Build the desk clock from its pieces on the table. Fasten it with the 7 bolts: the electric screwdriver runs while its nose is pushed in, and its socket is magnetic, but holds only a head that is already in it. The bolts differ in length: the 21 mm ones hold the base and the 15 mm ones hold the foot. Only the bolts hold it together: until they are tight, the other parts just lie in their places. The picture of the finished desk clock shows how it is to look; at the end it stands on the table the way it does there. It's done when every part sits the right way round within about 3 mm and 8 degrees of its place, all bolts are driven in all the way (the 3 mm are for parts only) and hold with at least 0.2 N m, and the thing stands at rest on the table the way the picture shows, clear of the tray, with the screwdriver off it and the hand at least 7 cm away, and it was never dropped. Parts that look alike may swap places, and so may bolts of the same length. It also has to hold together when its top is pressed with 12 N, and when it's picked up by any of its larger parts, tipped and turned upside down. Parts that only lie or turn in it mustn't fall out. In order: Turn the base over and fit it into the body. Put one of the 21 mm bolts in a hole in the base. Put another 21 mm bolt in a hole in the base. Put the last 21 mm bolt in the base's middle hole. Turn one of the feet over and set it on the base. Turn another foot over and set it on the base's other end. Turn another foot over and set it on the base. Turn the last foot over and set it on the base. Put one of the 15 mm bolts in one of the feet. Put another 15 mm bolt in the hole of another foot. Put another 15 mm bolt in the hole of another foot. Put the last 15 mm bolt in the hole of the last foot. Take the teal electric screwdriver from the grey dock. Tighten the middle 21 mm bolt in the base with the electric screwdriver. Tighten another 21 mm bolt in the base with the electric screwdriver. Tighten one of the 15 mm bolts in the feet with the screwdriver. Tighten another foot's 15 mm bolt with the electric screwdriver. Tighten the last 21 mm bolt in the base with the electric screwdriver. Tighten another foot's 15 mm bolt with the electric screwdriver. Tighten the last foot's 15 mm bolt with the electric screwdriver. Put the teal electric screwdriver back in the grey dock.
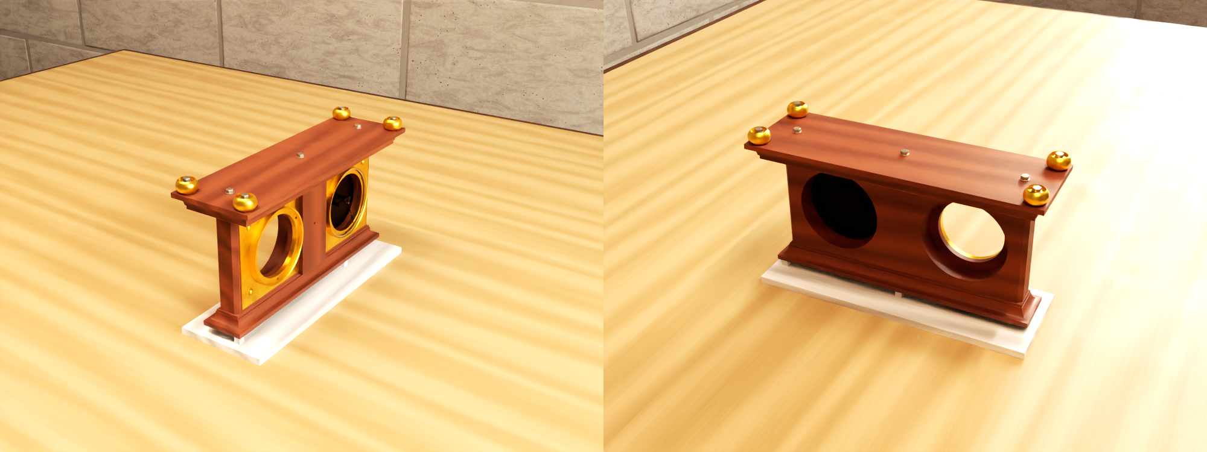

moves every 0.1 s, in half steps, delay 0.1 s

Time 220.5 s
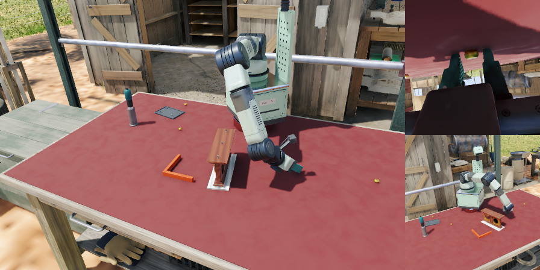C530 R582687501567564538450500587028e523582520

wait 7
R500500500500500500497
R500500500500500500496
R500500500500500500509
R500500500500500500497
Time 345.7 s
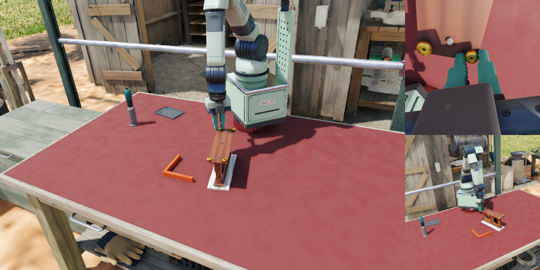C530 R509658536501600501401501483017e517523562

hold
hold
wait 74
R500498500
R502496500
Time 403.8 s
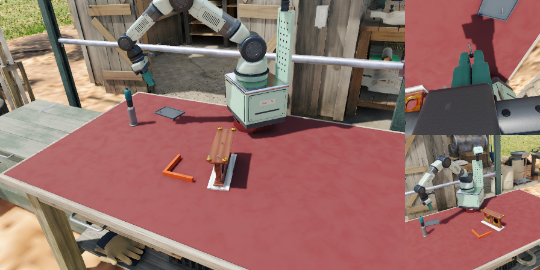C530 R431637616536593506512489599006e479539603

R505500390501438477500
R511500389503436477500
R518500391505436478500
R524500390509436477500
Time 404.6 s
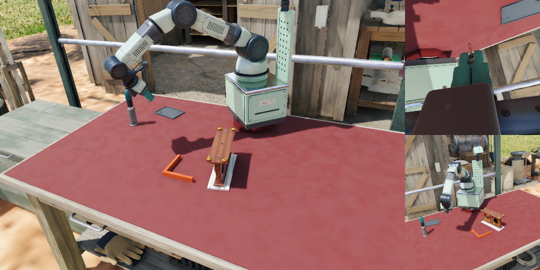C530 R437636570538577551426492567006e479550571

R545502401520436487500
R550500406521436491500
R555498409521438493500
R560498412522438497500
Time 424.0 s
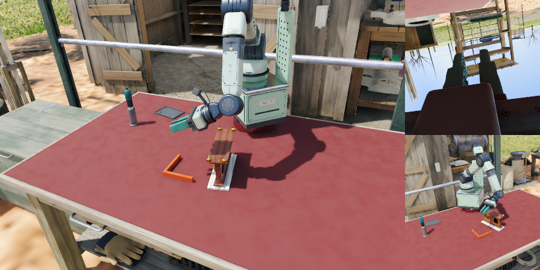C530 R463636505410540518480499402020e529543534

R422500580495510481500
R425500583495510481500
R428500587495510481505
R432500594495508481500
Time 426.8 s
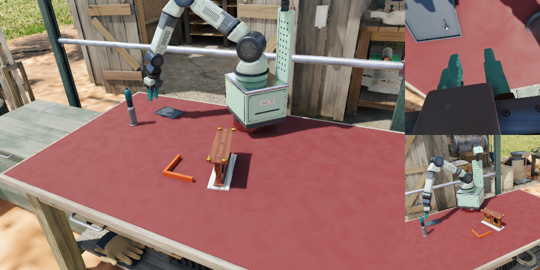C530 R425667642481597515441500419031e482540631

R517580545495504495500
R514562532497504497500
R507542521500502498500
R503526512500500498500
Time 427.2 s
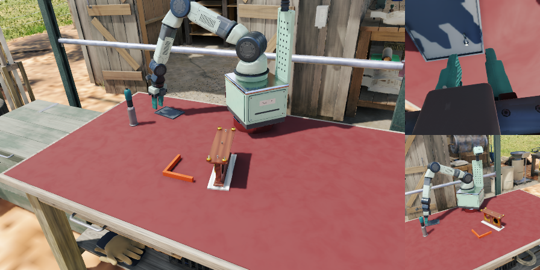C530 R428682650485598512439500421034e477553640

R501512504
R500504500
hold
hold
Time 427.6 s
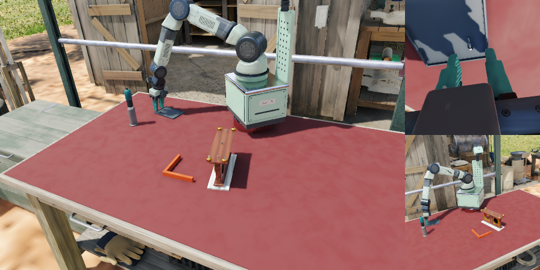C530 R428685651485598512439500421034e476556641

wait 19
R500500500500500500490
R500504500
R500506502500500500477
R500510502
R500510502
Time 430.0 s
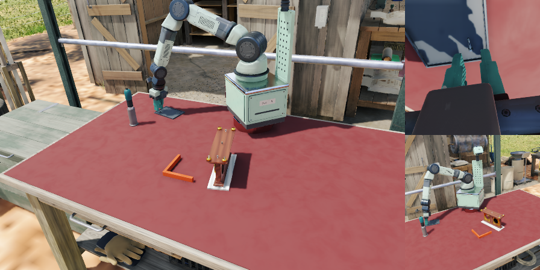C530 R428686651485598512439500421015e475556641

R500512500
R500510500
R500508500
R500506500
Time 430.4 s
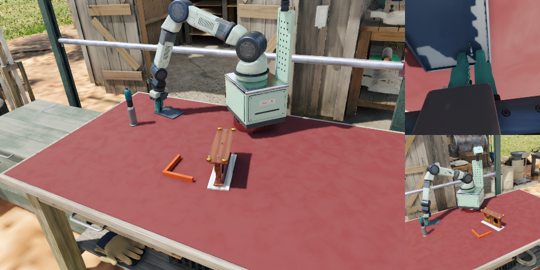C530 R428688651485598512439500421011e475558641

R500504500
R500504500
R500504500
R500500500
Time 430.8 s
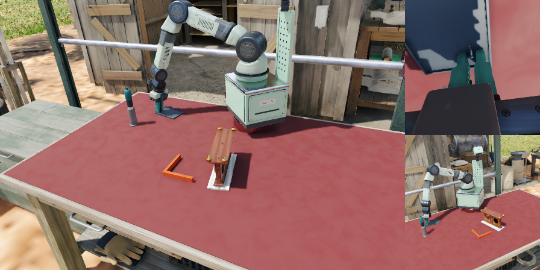C530 R428689651485598512439500421011e474559641

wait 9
R500500500500500500489
hold
hold
hold
hold
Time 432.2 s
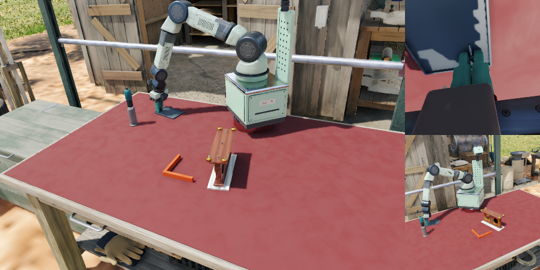C530 R428689651485598512439500421006e474559641

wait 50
R500498500
R500494500
R500488498
R501484494500502500500
R501478479500508500500
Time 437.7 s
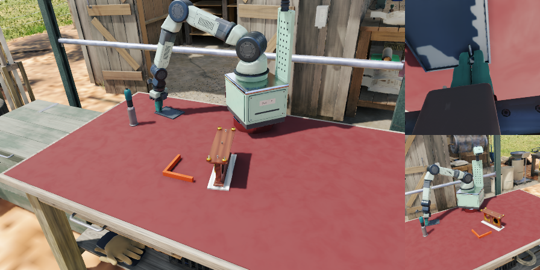C530 R428687651485598512439500421006e475558641

R501474459500516500500
R501474434500528500500
R503476415500538500500
R509476399500544498500
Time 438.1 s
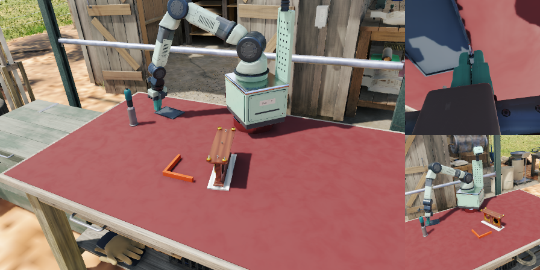C530 R429682640487598514427500431006e474553632

R514476394500548498500
R521478395502548500500
R525478398502548500500
R530478401500548498500
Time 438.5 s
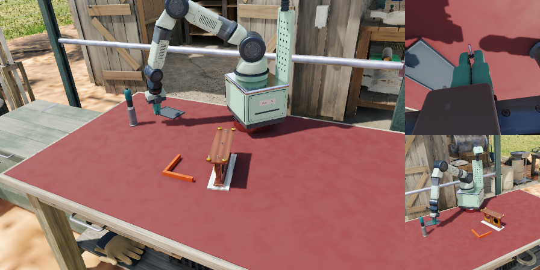C530 R432677618493598518408500460006e473547611

R533476402500550498500
R539478403500550500500
R542478408502550500500
R547478409506550499500
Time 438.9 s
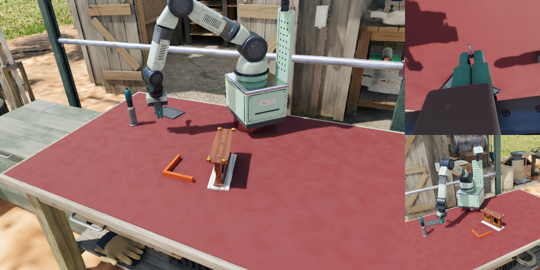C530 R439672598500598520400500496006e477543594

R548478417514548497500
R551478420523548495500
R555476426531548491500
R557476429534548486500
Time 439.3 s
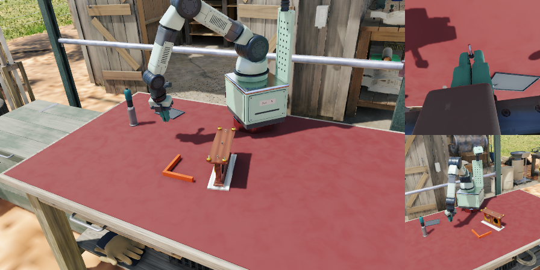C530 R450667580511595530405501531006e483541576

R562478430537548481500
R565478436536548477500
R566476441533548474500
R566476448530548470500
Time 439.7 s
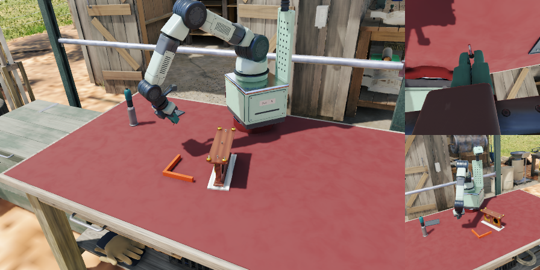C530 R463662566536582545422500562006e487548560

R569478451530548468500
R572478455527548465500
R570478459522548464500e482544492
R570478465518548463500
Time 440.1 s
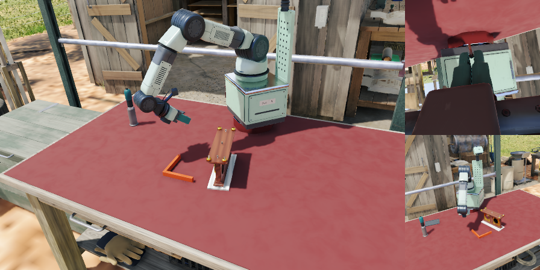C530 R478657556568560542448500585006e485558555

R572478467515550459500
R573478471513550458500
R574478474508550457500
R573478479505550458500
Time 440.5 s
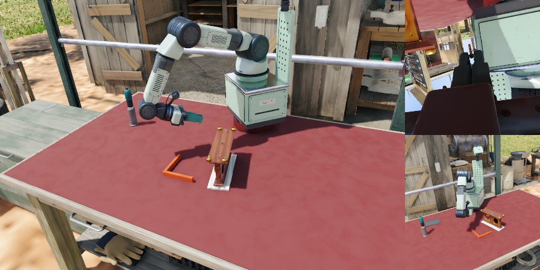C530 R493652548592534519480500598006e481564556

R570478484501550459500
R565480489497546462500
R554482494496538466500
R540486497496528476500
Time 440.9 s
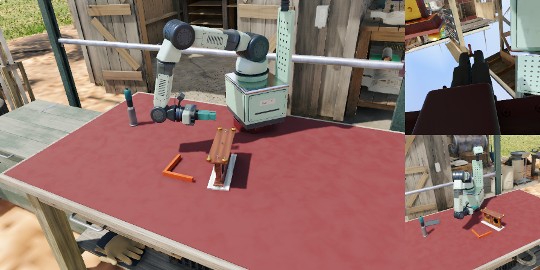C530 R507648545599505486514500599006e475567563

R528490498496520484500
R514496499498512492500
hold
hold
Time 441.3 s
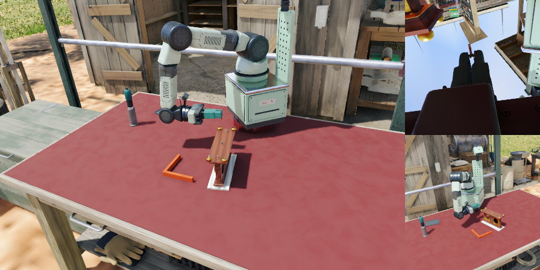C530 R512646544596495474526500596006e472569567

hold
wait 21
R499500496
R497502488
R493504477
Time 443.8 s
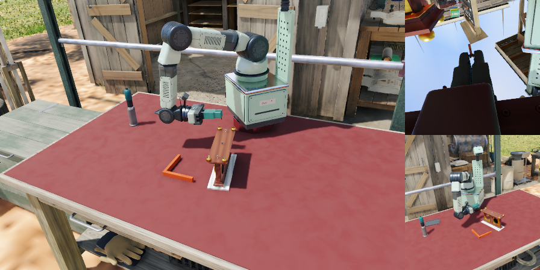C530 R512646544596495474526500596006e472569567

R489504462
R490506455
R491508461e507516478
R494510473
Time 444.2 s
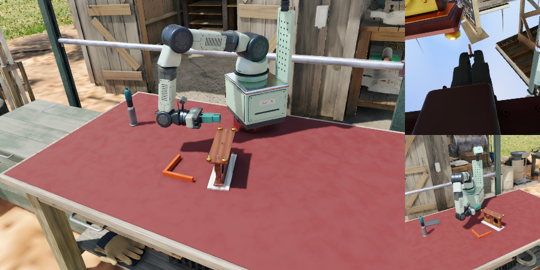C530 R510647536596495474526500597006e473571564

R497510488
R499508496
R500506500
R500504500
